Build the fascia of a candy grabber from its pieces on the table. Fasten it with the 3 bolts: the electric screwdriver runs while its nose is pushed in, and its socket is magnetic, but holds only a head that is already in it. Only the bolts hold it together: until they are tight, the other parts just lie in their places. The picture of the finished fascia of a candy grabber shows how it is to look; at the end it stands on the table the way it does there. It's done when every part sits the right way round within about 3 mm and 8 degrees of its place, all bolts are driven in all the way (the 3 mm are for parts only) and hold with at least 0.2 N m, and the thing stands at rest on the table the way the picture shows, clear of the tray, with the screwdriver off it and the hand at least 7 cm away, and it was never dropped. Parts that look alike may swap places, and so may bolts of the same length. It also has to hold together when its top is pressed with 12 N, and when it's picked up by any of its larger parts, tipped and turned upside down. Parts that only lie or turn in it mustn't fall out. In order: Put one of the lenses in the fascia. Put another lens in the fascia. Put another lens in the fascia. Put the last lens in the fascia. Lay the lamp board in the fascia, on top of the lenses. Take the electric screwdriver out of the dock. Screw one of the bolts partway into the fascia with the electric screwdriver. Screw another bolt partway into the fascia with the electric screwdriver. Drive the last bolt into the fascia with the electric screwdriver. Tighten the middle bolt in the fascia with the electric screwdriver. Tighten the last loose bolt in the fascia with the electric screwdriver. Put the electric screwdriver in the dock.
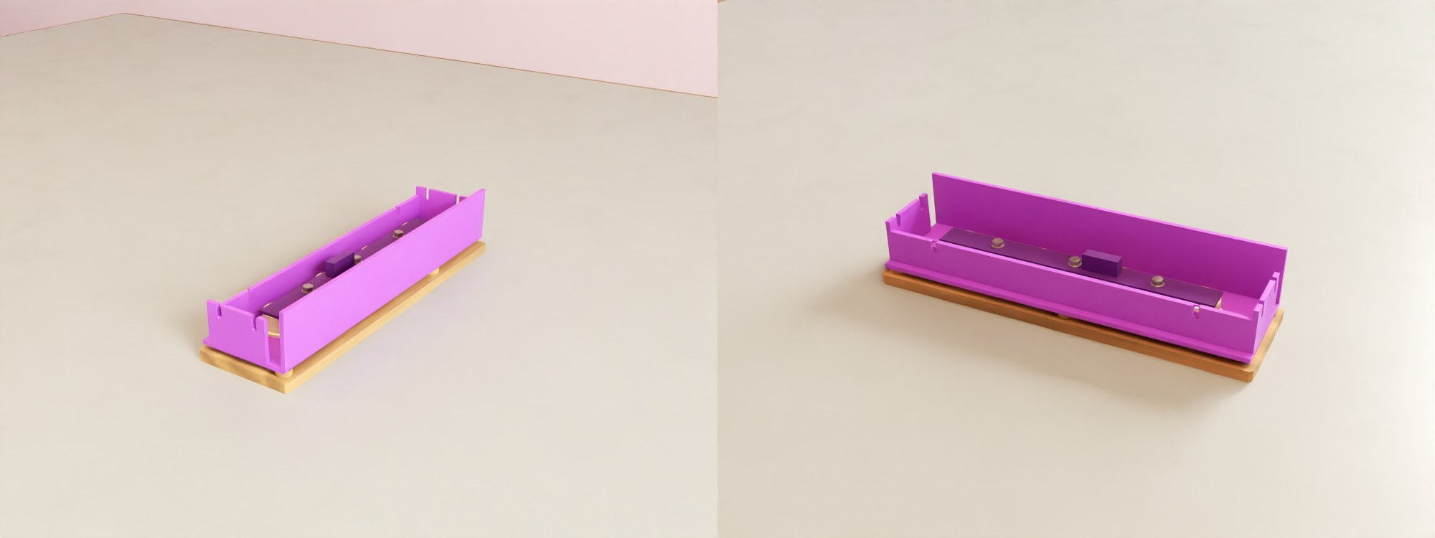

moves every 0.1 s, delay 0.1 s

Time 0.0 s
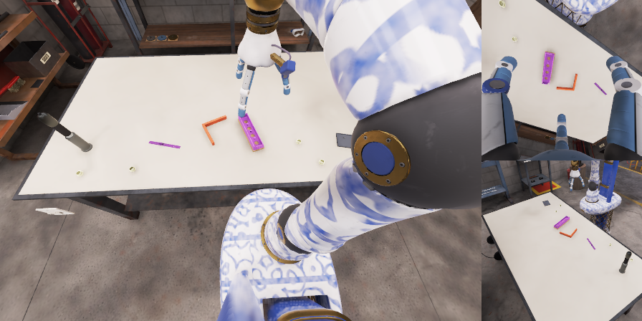C561 R510578347500600501400500496142t500418647i571541647m429541647e535525270

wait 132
R501499500t500502500i498499500m502499500
R504495502t500508500i493496500m507496500
R508490504500499500500t500512500i490494500m510494500
R520492509500496499500t500511500i490495500m510495500
R533497515500494498500t500509500i491495500m509495500
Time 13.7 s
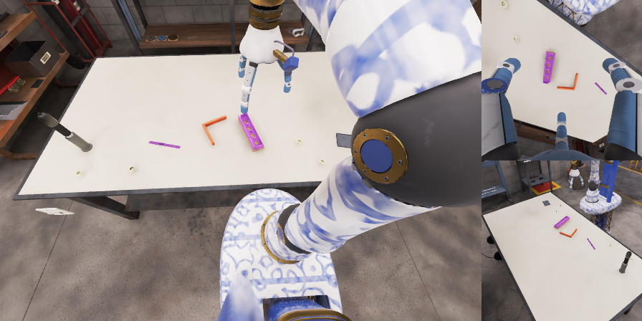C561 R513575348500600501400501494128t500428647i563536647m437536647e535525271

R542500519500493498500t500506500i491495500m509495500
R545500521501492497500t500505500i491494500m509494500
R547499521501491497500t500505500i491495500m509495500
R547499522501491497500t500506500i491495500m509495500
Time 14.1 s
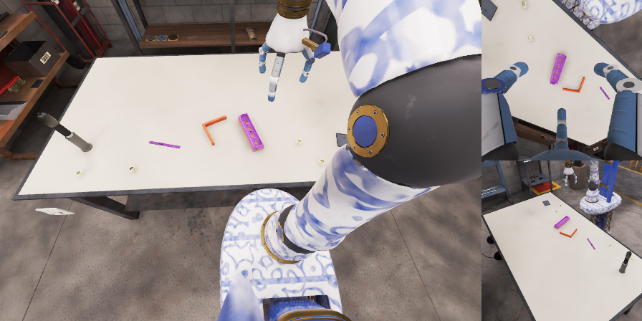C561 R528575355503600501401503485109t500435647i553531647m447531647e535526275

R547501522501492497500t500507500i490495500m510495500
R545504521501492497500t500508500i490494500m510494500
R539510518501492497500t500508500i490494500m510494500
R533516515501493497500t500509500i490494500m510494500
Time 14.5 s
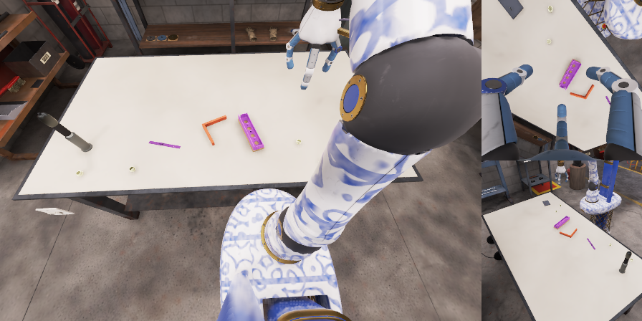C561 R548575364506600502404506473087t500443647i543525647m457525647e537527283

R523521511501496498500t500508500i489494500m511494500
R515524508t500502500i495497500m505497500
R508527505t500504500i495497500m505497500
R505529503t500505500i495497500m505497500
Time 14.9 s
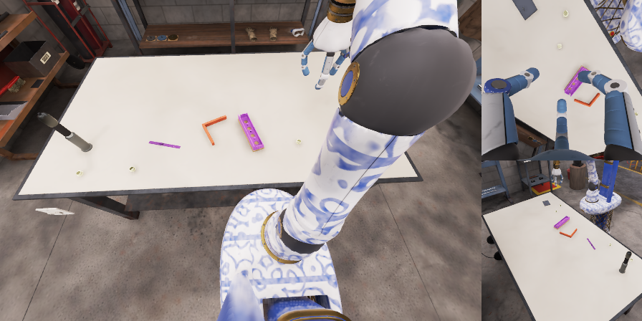C561 R559584369508600503406509466064t500452647i532518647m468518647e538528288

R503530501
R502529501t500505500i495497500m505497500
R501530500t500506499i495497499m505497499
R502531500t500506500i495497500m505497500
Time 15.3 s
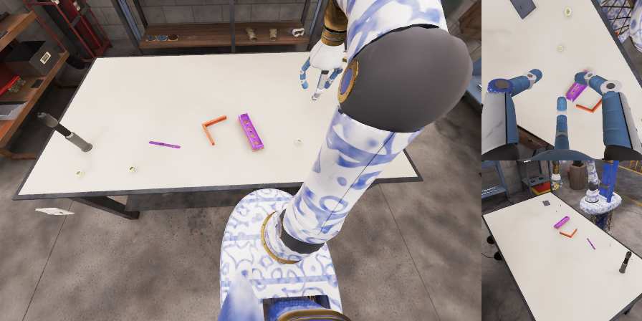C561 R560598370508600503406509466053t500458647i526515647m474515647e538528289

R502530501t500506500i495497500m505497500
R502530502t500505500i496497500m504497500
R502529501t500506500i495497500m505497500
R503529500t500506500i495497500m505497500
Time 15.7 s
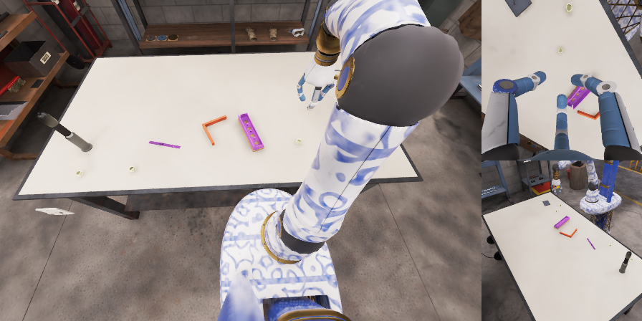C561 R561609371508600503406509466041t500464647i521512647m479512647e539529291

R502530500t500505500i495497500m505497500
R502530501t500506500i495497500m505497500
R502529501t500506500i495497500m505497500
R502528501t500506500i495497500m505497500
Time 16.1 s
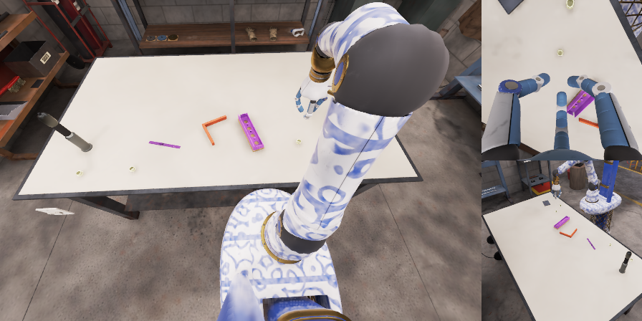C561 R562624371508600503406509466026t500472647i515509647m485509647e539531297

R501529501t500506500i495497500m505497500
R501530500t500506500i495497500m505497500
R501531500t500506500i495497500m506497500
R502530500t500506499i494497499m506497499
